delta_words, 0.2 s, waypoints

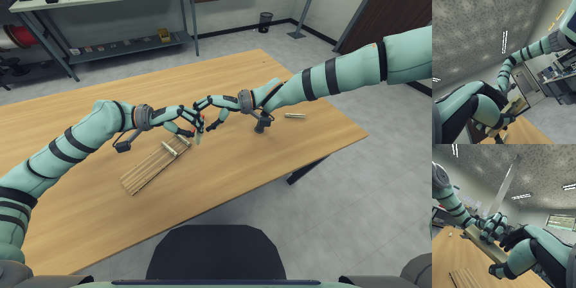R -39 316 283, -66 69 -31, -76 -61 24, 36, tips 12 15 105, 18 63 106, 3 64 105. L -49 303 243, 75 64 -15, -65 71 -26, 10, tips 13 -27 105, 18 -50 106, 3 -51 105. Base. Head 0 48. Camera 584, 0 83 56, 100 0 0

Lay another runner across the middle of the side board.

R right 1 up 3 away 1t500500500i500499500m500500500 L close 10t501488496i499509497m500503499 B500500500 E500500
